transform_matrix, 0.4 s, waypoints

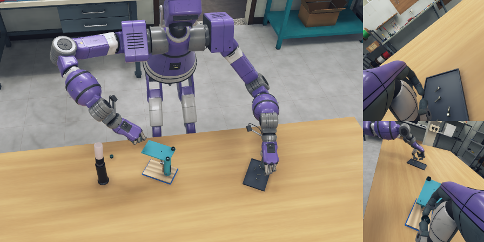R 438 -225 152, -22 13 -97, 55 84 -1, 4, tips 17 33 107, 19 59 108, 7 45 63, -10 43 55. L 590 304 27, 16 -2 -99, -98 10 -16, 2, tips 18 -34 106, 19 -59 108, 7 -44 74, -10 -40 66. Base. Camera 1502 -246 1362, -68 13 -72, 17 99 3
right matrix: -0.807 0.549 -0.216 0.438 0.532 0.836 0.135 -0.225 0.254 -0.006 -0.967 0.152; gripper: 0.004; thumb: 0.017 0.033 0.107; index: 0.019 0.059 0.108; middle: 0.007 0.045 0.063; ring: -0.010 0.043 0.055
left matrix: -0.106 -0.981 0.162 0.590 -0.994 0.105 -0.016 0.304 -0.001 -0.162 -0.987 0.027; gripper: 0.002; thumb: 0.018 -0.034 0.106; index: 0.019 -0.059 0.108; middle: 0.007 -0.044 0.074; ring: -0.010 -0.040 0.066
base: 0.000 0.000 0.000

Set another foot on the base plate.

right matrix: -0.734 0.526 -0.429 0.447 0.437 0.850 0.293 -0.172 0.519 0.028 -0.854 0.163; gripper: 0.000; thumb: 0.017 0.037 0.104; index: 0.019 0.054 0.105; ring: -0.010 0.042 0.056
left matrix: -0.108 -0.981 0.162 0.590 -0.994 0.107 -0.019 0.304 0.001 -0.163 -0.987 0.028; gripper: 0.003; thumb: 0.017 -0.035 0.107; index: 0.018 -0.060 0.108
